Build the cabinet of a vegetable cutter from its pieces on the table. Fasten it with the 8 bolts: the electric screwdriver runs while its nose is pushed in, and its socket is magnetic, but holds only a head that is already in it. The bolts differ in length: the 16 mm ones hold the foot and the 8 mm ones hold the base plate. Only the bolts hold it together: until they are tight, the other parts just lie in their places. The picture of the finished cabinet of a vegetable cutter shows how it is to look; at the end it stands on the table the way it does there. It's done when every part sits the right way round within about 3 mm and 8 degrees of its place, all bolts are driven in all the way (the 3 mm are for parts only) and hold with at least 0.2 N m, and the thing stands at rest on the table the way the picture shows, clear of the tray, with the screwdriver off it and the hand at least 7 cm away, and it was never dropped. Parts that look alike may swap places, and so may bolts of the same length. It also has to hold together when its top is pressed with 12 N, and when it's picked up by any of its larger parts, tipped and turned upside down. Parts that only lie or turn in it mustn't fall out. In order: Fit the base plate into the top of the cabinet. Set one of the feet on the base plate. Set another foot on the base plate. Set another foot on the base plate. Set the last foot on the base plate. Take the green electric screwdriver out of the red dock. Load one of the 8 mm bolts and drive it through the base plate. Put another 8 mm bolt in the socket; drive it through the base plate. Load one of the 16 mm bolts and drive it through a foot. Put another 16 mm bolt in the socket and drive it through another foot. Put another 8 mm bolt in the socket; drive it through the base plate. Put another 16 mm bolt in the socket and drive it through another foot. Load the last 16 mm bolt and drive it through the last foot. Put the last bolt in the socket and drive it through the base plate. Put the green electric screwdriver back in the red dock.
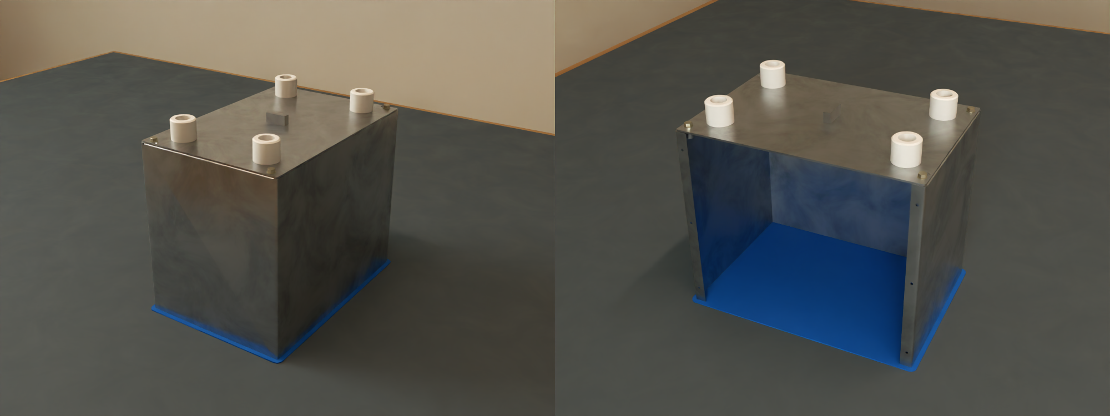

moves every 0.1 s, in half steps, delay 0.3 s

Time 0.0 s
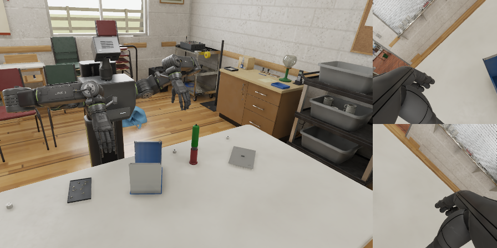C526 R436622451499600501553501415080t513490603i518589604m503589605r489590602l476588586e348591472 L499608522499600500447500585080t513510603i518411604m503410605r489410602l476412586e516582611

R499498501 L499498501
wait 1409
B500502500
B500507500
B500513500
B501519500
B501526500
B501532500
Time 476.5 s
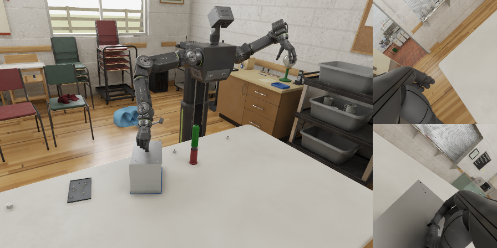C526 R466657492502597477505477403000t515532590i516546592m506538552r492536547l482535543e450580586 L651566611500600500447500585080t513510603i518411604m503410605r489410602l476412586e668540700

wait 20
R499498504501500499500
R499498504506500500500
R500498503507500501500
R499498501507500501500
R497498503500500500500
R499498504493500499500t501514492
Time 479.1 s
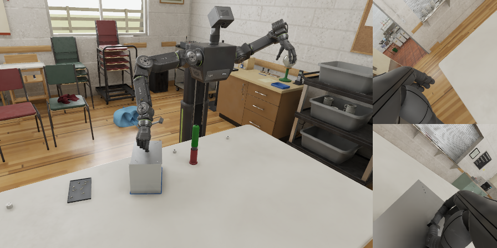C526 R466657492502598478505478403000t515532590i516546592m506538552r492536547l482535543e450580586 L651566611500600500447500585080t513510603i518411604m503410605r489410602l476412586e668540700

R499496504487500499500
R499496504487498499500
R499496504490498499500
Ri504484487
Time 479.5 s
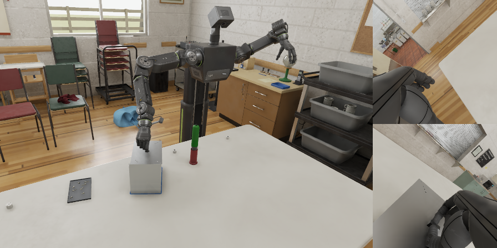C526 R466657492502598480505480402000t515532590i516546592m506538552r492536547l482535543e450580586 L652566611500600500447500585080t513510603i518411604m503410605r489410602l476412586e668540700

R500498503501500501500
hold
hold
hold
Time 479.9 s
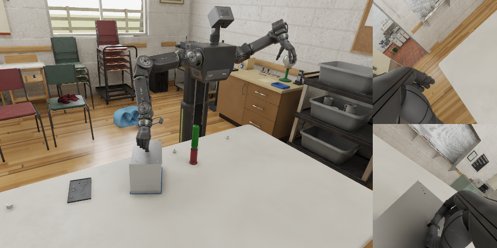C526 R466657492502597475505474403000t514532591i516546592m506538552r492536547l482535543e449580587 L651566611500600500447500585080t513510603i518411604m503410605r489410602l476412586e668540700

R500498503499500499500
hold
hold
hold
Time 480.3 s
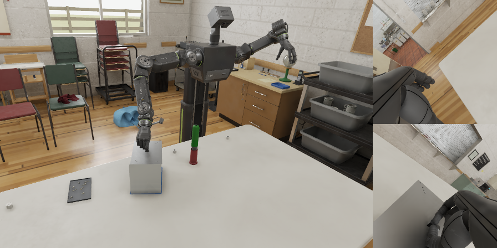C526 R466657492502597476505476403000t514532591i516546592m506538552r492536547l482535543e450580586 L651566611500600500447500585080t513510603i518411604m503410605r489410602l476412586e668540700

R499498504500500500500
R499498504503500500500
R499498504506500500500
R497498503510502501500
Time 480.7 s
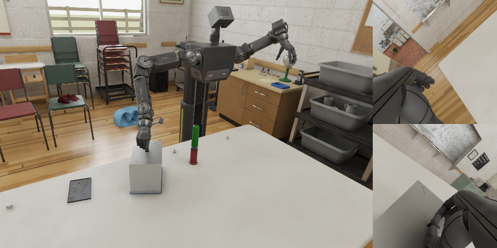C526 R466657492502597476505476403000t514532591i516546592m506538552r492536547l482535543e450580586 L651566611500600500447500585080t513510603i518411604m503410605r489410602l476412586e668540700

R499498504513502501500
R497498503516502501500
R496498504516502501500
R496498504516502501500
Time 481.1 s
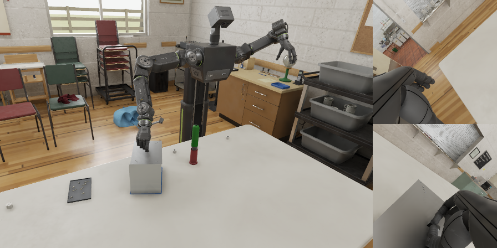C526 R466657492502598479504479402000t514532591i516546592m506538552r492536547l482535543e450580586 L652566611500600500447500585080t513510603i518411604m503410605r489410602l476412586e668540700

R497498506516502501500
R497500506517502500500
R497498506517502500500
R496500507516500501500i504484488
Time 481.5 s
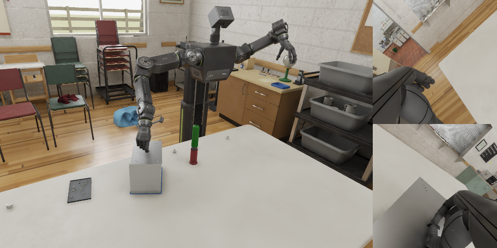C526 R466657492501599488503488401000t514532591i516546591m506538552r492536547l482535543e450581585 L652567611500600500447500585080t513510603i518411604m503410605r489410602l476412586e668540700

R496500507513500501500
hold
hold
hold
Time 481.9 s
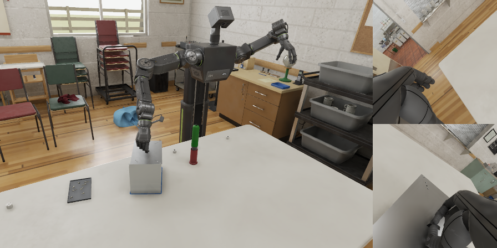C526 R466657492501600496502496400000t514532591i516546591m506538552r492536547l482535543e452583584 L652566611500600500447500585080t513510603i518411604m503410605r489410602l476412586e668540700

hold
hold
hold
hold
hold
